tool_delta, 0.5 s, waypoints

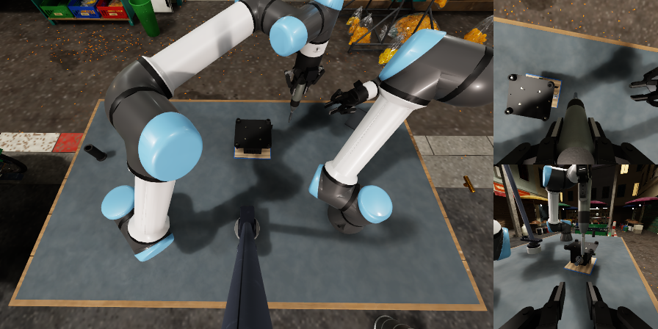R 381 675 600, -91 21 -36, -37 0 93, 30. L 192 519 551, 1 100 1, 99 -1 17, 36. Camera 842, 0 90 43, 100 0 0

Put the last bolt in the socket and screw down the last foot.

R499500500500500500500 L505485495499500542491
